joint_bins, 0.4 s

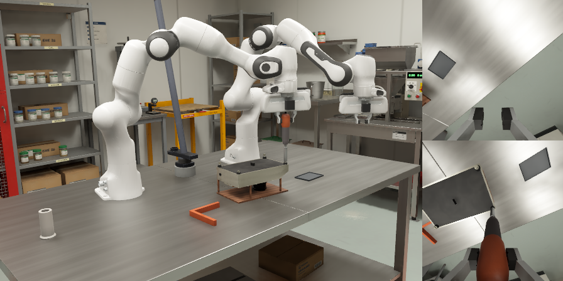R joints 30 22 21 95 -9 64 81, 498 131 1054, 0 0 -100, 47 88 0, 34. L joints 7 10 -25 120 5 51 -67, 599 535 1011, 0 0 -100, 71 71 0, 24. Camera 1541 -1150 1297, -75 64 -19, 65 76 -3

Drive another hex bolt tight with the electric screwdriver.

128 128 128 128 128 127 128 1 128 128 128 128 128 128 128 75
